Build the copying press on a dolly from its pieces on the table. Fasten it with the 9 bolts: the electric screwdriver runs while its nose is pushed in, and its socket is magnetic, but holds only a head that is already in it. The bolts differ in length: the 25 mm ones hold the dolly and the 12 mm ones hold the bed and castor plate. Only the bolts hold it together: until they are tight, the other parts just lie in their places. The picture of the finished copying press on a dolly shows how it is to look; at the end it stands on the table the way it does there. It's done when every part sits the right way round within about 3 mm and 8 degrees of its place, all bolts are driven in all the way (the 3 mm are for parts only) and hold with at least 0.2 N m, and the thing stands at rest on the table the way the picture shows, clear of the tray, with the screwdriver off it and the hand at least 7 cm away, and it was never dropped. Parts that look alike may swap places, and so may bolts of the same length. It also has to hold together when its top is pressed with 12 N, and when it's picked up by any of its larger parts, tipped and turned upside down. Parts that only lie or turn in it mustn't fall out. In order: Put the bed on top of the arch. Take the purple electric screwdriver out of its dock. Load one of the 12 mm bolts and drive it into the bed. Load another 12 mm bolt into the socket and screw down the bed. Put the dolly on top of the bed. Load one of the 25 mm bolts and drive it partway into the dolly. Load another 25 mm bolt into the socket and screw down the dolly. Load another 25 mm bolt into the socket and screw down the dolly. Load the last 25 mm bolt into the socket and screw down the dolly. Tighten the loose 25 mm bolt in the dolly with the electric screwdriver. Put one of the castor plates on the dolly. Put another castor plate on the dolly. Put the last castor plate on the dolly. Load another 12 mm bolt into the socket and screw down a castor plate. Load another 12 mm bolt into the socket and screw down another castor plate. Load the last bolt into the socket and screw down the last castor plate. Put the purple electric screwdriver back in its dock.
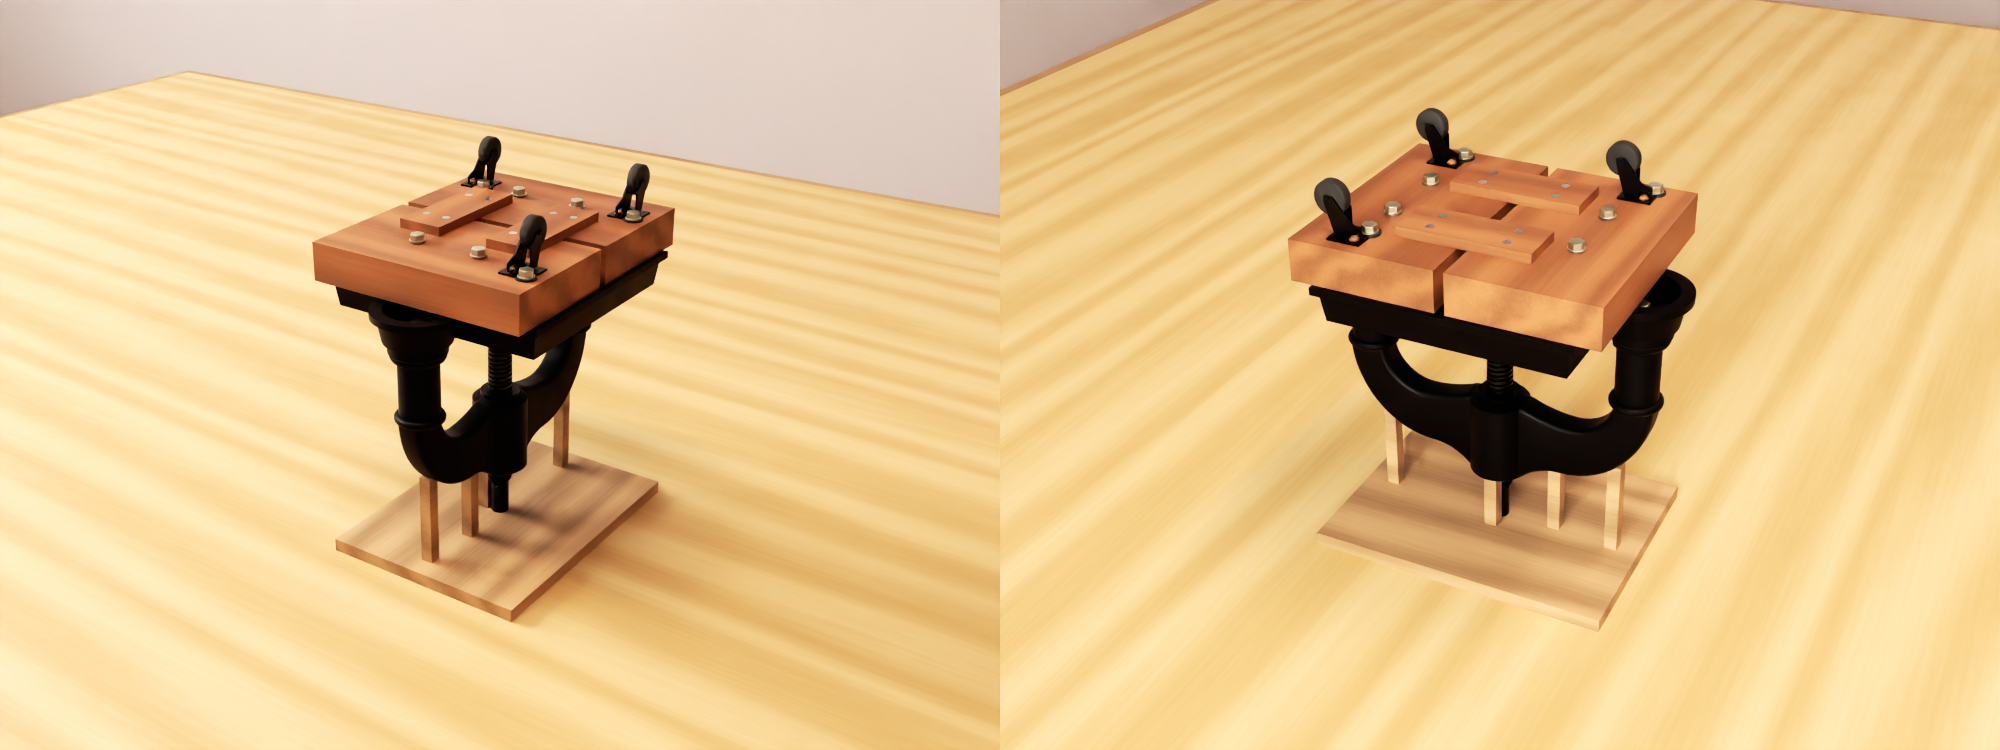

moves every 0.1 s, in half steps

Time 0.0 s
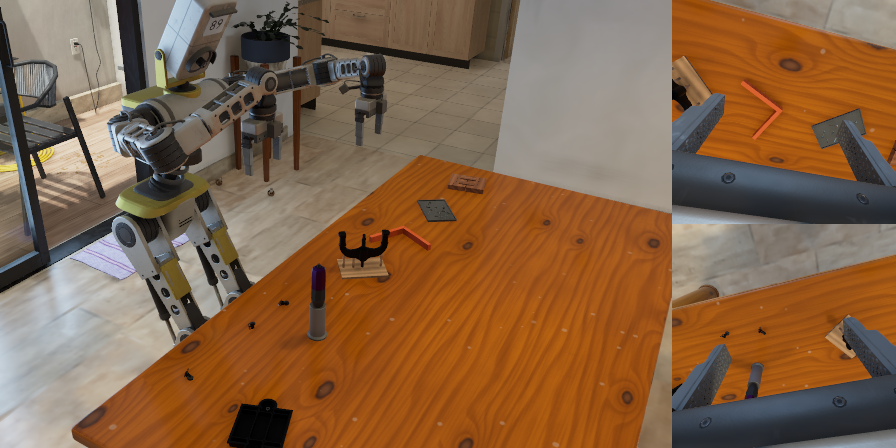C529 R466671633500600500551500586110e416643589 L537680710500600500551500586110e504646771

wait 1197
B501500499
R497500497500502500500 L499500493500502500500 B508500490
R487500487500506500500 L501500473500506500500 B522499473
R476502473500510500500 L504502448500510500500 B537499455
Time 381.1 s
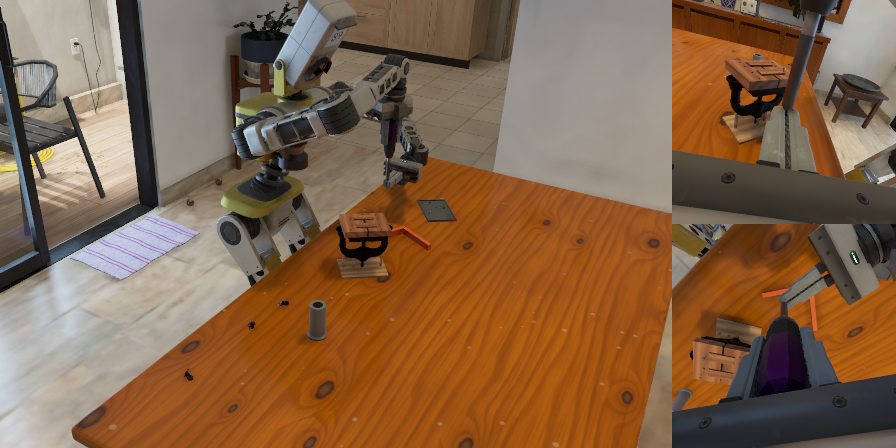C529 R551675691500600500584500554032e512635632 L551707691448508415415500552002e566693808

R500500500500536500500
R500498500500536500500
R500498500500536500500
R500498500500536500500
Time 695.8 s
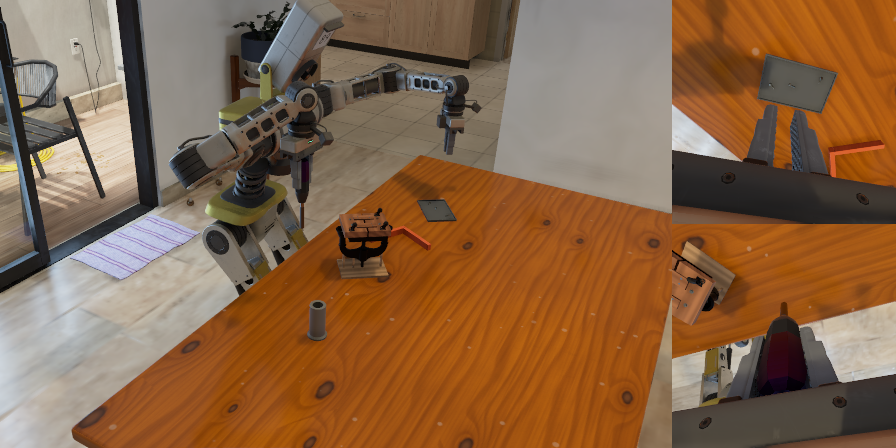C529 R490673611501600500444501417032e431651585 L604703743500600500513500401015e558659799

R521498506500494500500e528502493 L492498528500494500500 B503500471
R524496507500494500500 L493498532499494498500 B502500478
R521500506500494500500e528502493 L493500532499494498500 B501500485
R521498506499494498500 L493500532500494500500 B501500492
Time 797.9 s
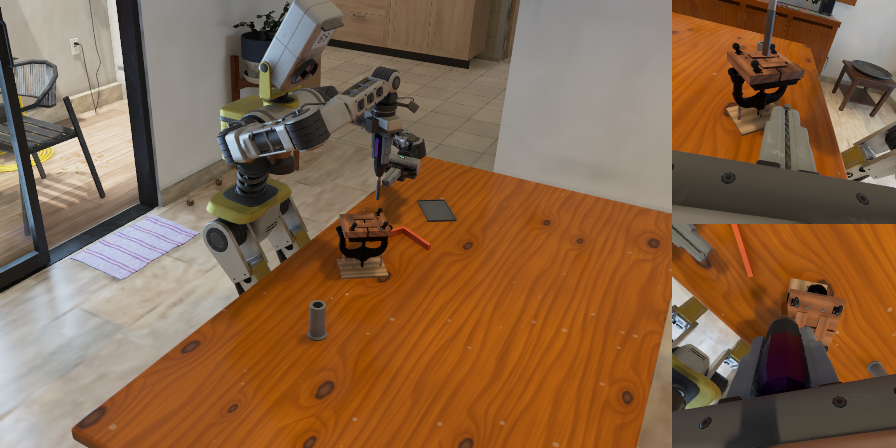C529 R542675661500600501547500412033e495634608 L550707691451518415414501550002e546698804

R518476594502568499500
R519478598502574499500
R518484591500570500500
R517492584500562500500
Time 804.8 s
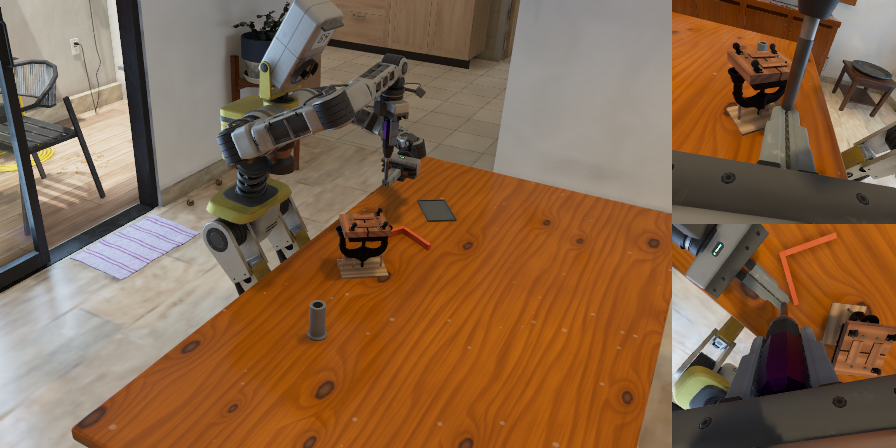C529 R550675692501600501550500413033e509632633 L550707691451518415414501550001e546698804

R500498500500466500500
R500498500500466500500
R500498500500464500500
R500498500500464500500
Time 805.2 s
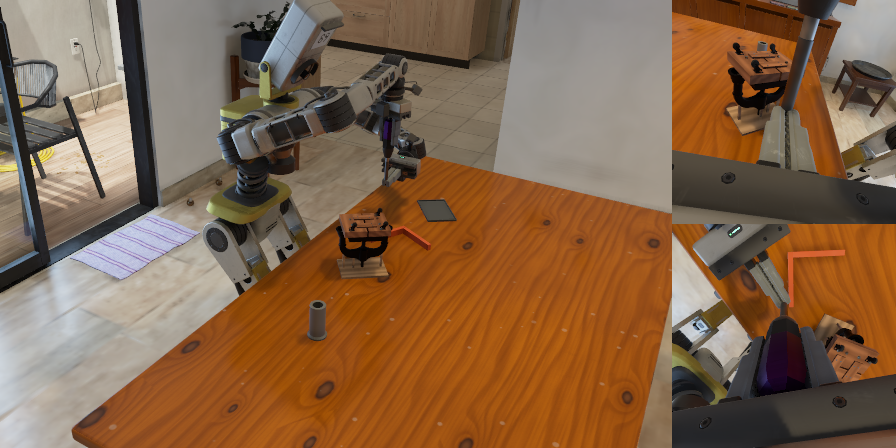C529 R550675691500600501571500429033e510633632 L550707691451518415414501550002e546698804

R500498500500468500500
R498500501500486500500
R498500501500504500500
R500498500
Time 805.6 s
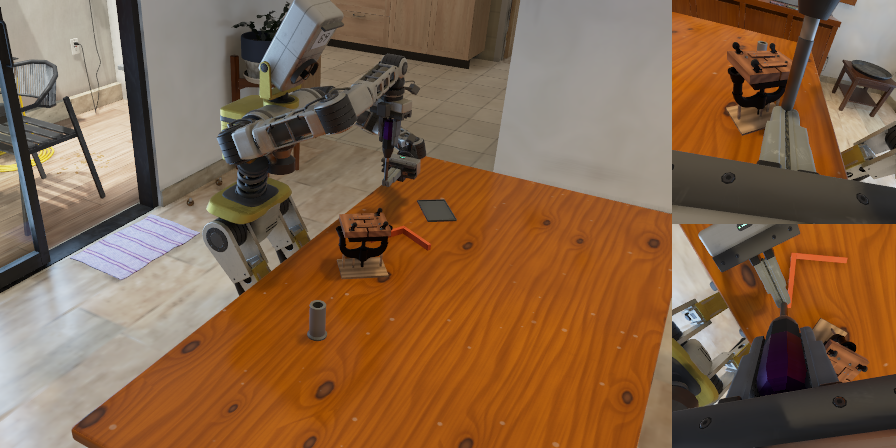C529 R550675692500600501576500435033e510634632 L550707691451518415414501550001e546698804

R500498500
hold
hold
Re505510496
hold
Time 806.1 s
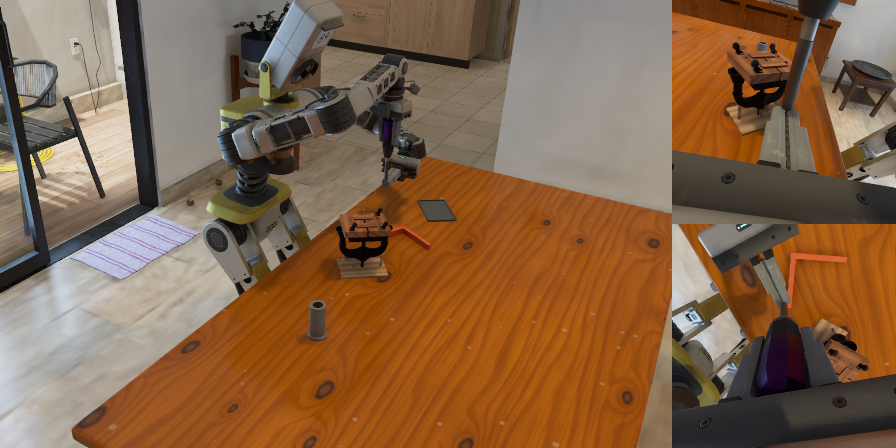C529 R550675692500600501576500435033e511635632 L550707691451518415414501550001e546698804

hold
hold
hold
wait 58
L500500500499500498515
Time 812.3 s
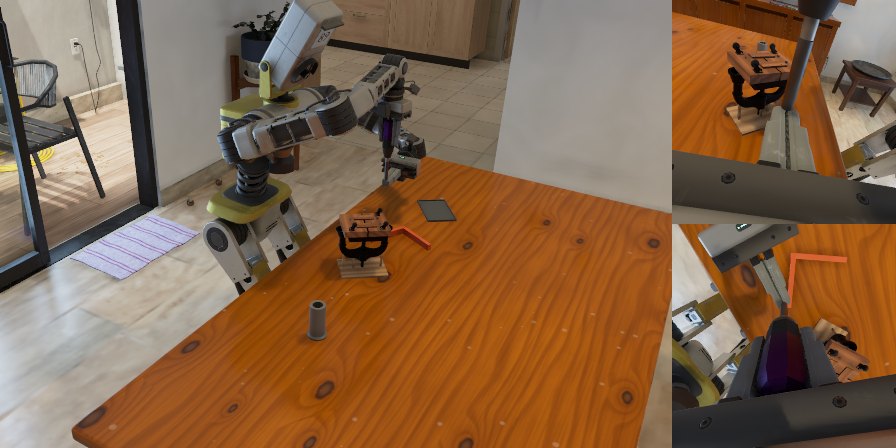C529 R550675692500600501576500435033e511635632 L550707691451518415414501550001e546698804

L500500500499500498511
hold
hold
R499498498 L501500504
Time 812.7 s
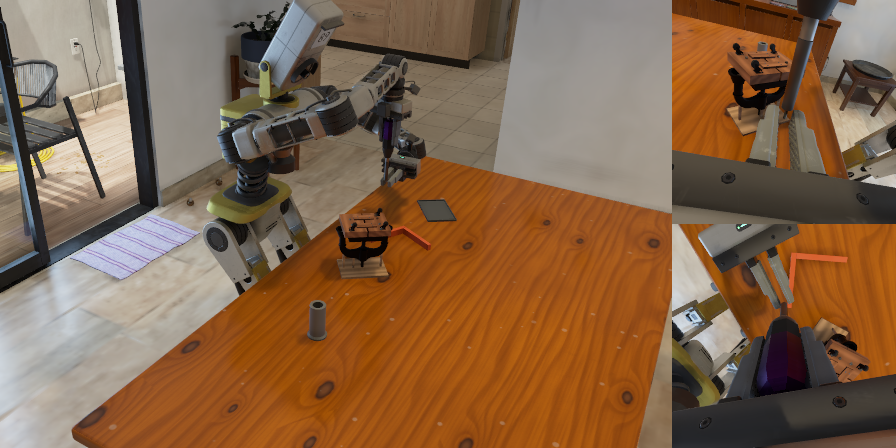C529 R550675692500600501576500435033e511635632 L550707691451517415414502550012e546698804

R498494494 L508500516
R495492488 L516502529
R488490476502502499500 L518502534
R481490461500504500500 L518500532
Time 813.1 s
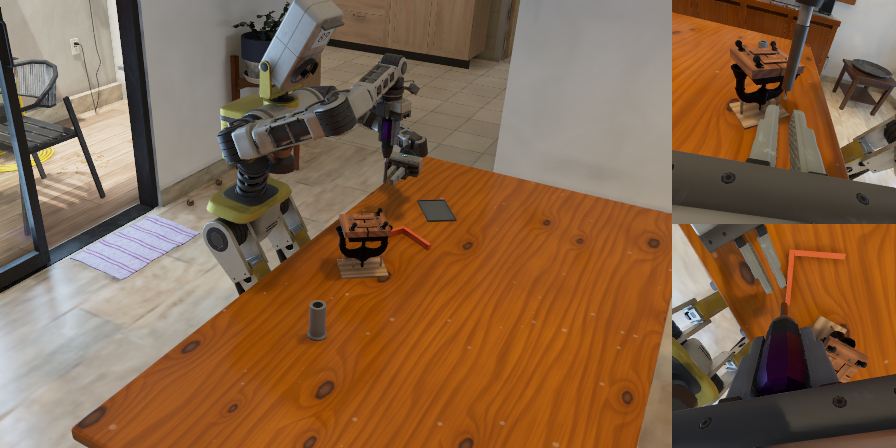C529 R548674689501600501575500434033e510635629 L553707697451517415413502550012e544695807

R473490442500508500500e462482448 L511498520
R467492429500508500500e451478437
R461494418500510500500
R459496412501512502500
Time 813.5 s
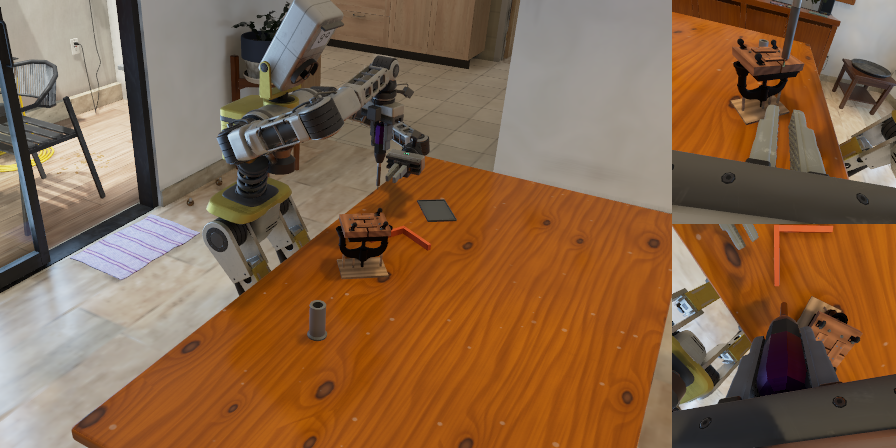C529 R541673674501600501571500430033e500633616 L554707699451518415414502550012e544693808

R457498411501512502500
R457496411498512501500
R457498411498512501500
R457498411500510500500
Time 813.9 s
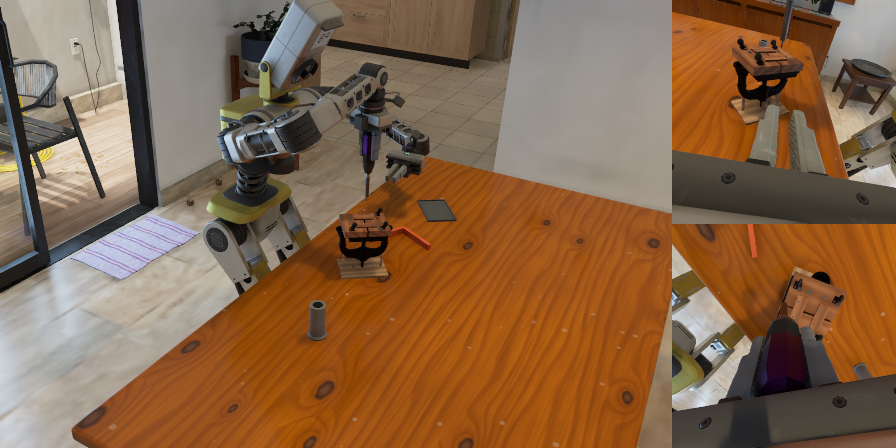C529 R532672655501600501564500424033e487636601 L554707699451517415414502550012e544693808

R458500408500510500500e417502449
R459500412498512501500e414494459
R466506427498510501500
R474514444500508500500
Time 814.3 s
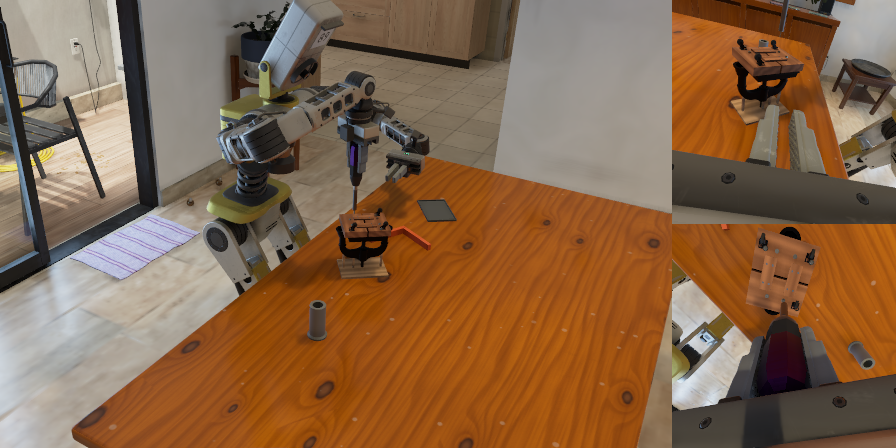C529 R524673636501600501558500419033e470637591 L554707699451517415414502550012e544693808

R484520459
R490520475500502500500 L500500500
R497518490
R502514499
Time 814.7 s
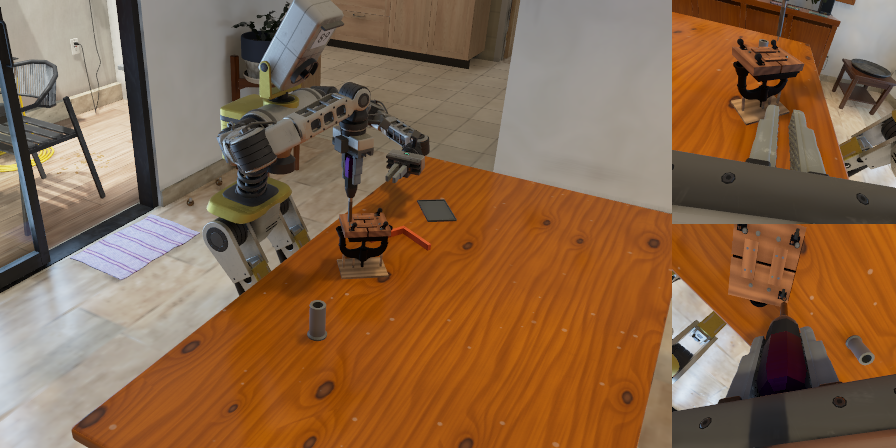C529 R521678630501600501556500417033e465642588 L554707699451518415414502550012e544693808

R501506502
hold
hold
hold
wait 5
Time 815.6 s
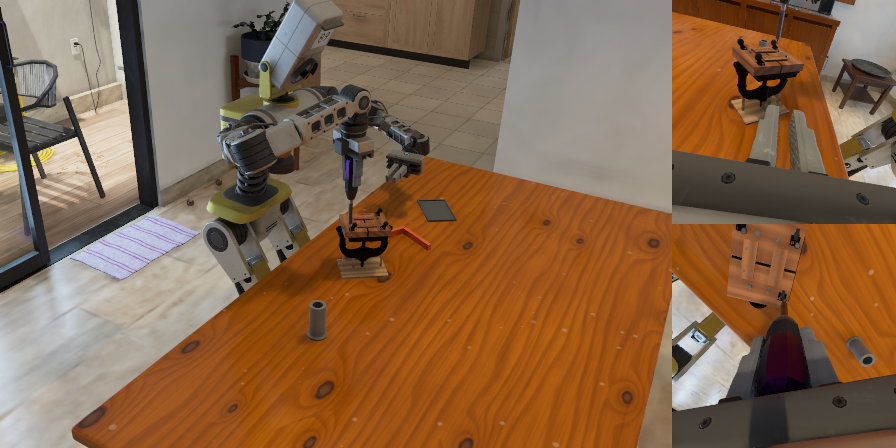C529 R521679630501600501556500417033e465642588 L554707699451518415414502550012e544693808

hold
hold
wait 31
R500500500
R503502500
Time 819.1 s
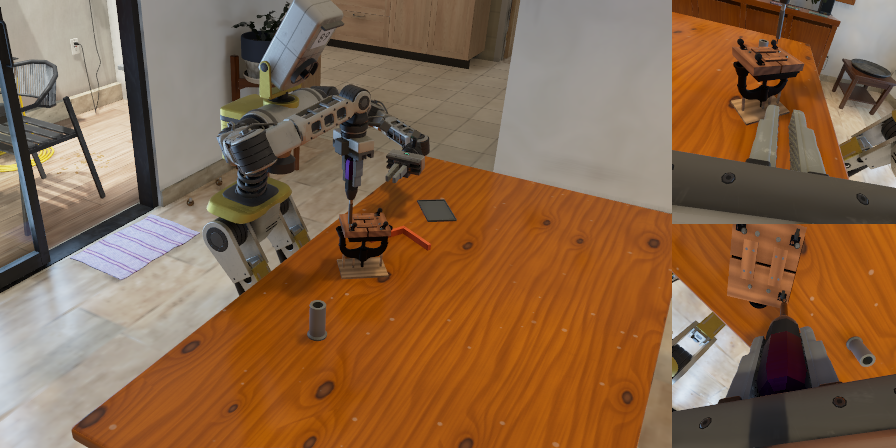C529 R522679630501600501556500417033e465642588 L554707699451518415414502550012e544693808

R503506500
R501508502
R500508500
R500506500
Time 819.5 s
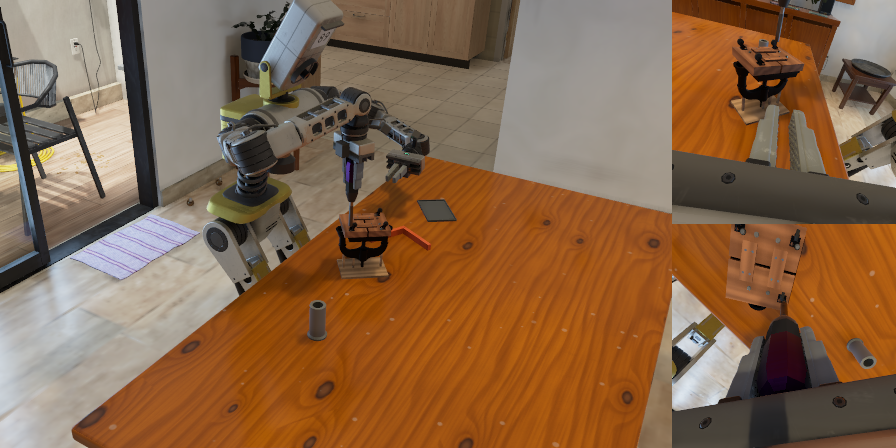C529 R522681630501600501556500417033e465643588 L554707699451518415414502550012e544693808

R500504500
R500502500
hold
R498500501
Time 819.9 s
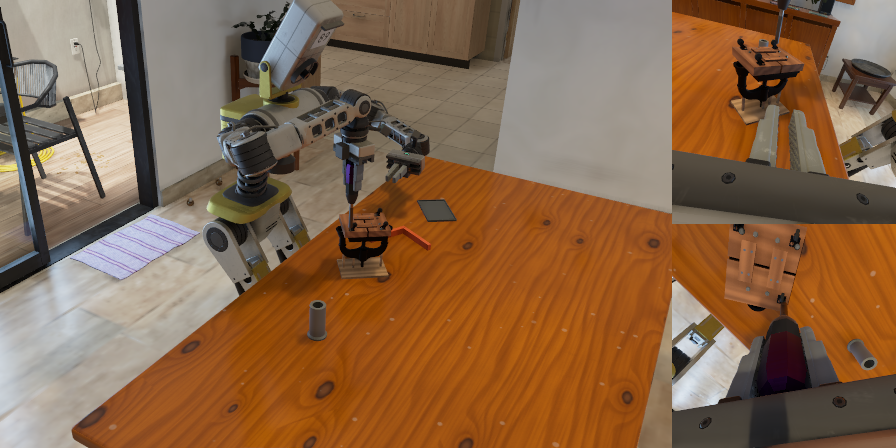C529 R522682630501600501556500417033e465643587 L554707699451518415414502550012e544693808

hold
R500498500
hold
Re513526497
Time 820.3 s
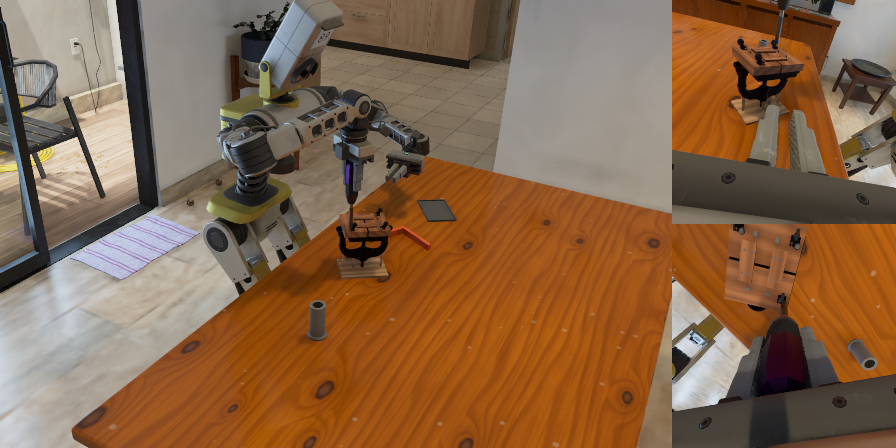C529 R522682630501600501556500417033e465643587 L554707699451518415414502550012e544693808

hold
hold
hold
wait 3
R501502502
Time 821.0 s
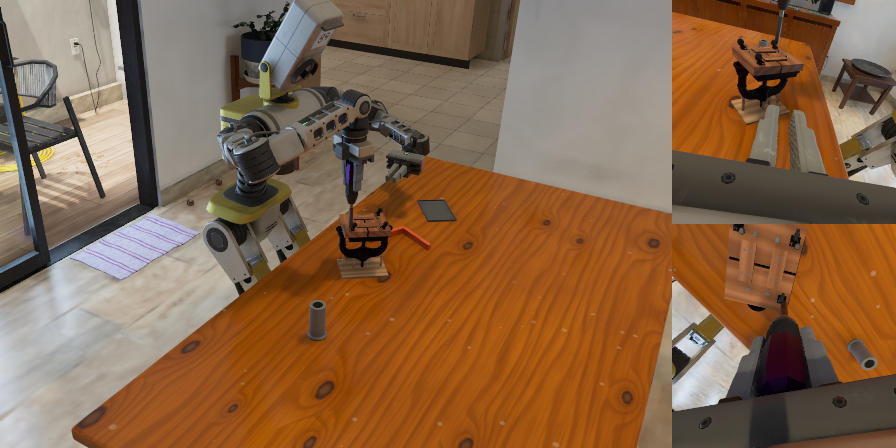C529 R522682630501600501556500417033e467647587 L554707699451518415414502550012e544693808

R501506502
R498508501
hold
R500502500
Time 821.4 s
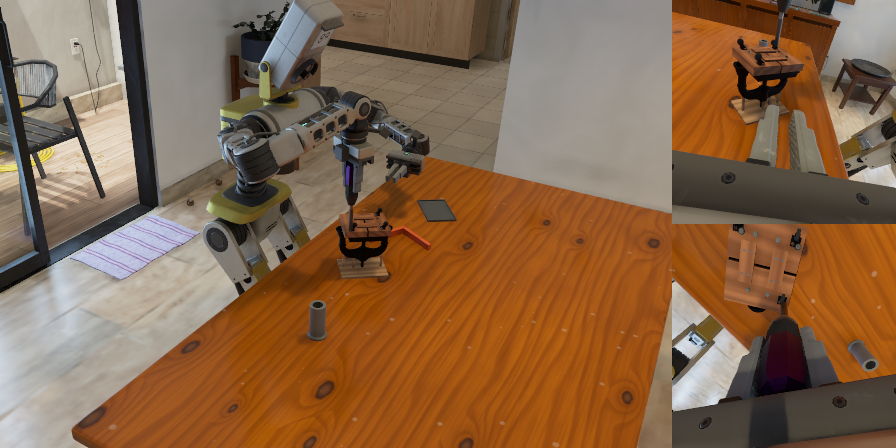C529 R522683630501600501556500417033e467647587 L554707699451518415414502550012e544693808

hold
hold
hold
Re507516499
